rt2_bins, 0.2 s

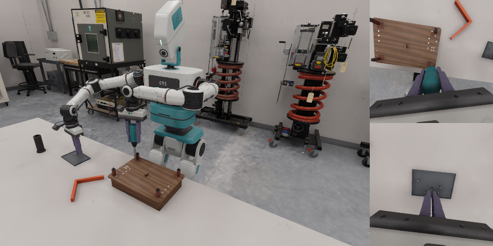R 461 -386 37, -6 1 -100, -15 -99 0, 5. L 392 -13 189, 1 0 -100, 26 -97 0, 37. Base. Camera 1070 628 687, -81 -42 -40, -48 88 4

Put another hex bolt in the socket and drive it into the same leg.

0 128 128 127 128 128 130 240 128 128 128 128 128 128 255 128 128 128
